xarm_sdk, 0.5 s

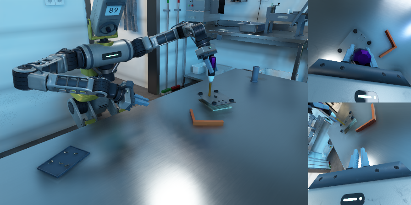R 472 -76 101, 24 85 -46, 75 -47 -48, 8. L 538 309 184, 51 4 -86, 9 -100 0, 32. Base. Camera 1217 -691 521, -68 61 -40, 67 75 0
right.set_servo_cartesian([472.2, -75.6, 101.0, -134.2, -48.4, 20.4])
right.set_gripper_position(65)
left.set_servo_cartesian([538.4, 309.4, 183.8, -180.0, -30.6, 5.0])
left.set_gripper_position(250)
base.move(0.0, 0.0, 0.0)

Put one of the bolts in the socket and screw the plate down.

right.set_servo_cartesian([490.9, -197.2, 81.5, -140.3, -14.1, 0.4])
right.set_gripper_position(71)
left.set_servo_cartesian([538.8, 309.5, 177.3, -180.0, -30.3, 5.0])
left.set_gripper_position(173)
